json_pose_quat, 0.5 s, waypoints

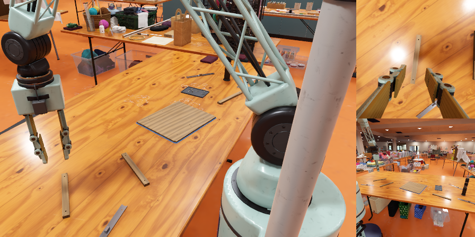R 659 130 187, 0 0 -100, -68 -73 0, 50. Base. Camera -6 593 728, 39 -77 -50, -89 -46 1
{"arm": {"position": [0.659, 0.130, 0.187], "rotation": [0.001, -0.931, 0.365, -0.001], "gripper": 0.050}, "base": [0.000, 0.000, 0.000]}

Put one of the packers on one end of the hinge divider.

{"arm": {"position": [0.659, 0.130, 0.064]}}
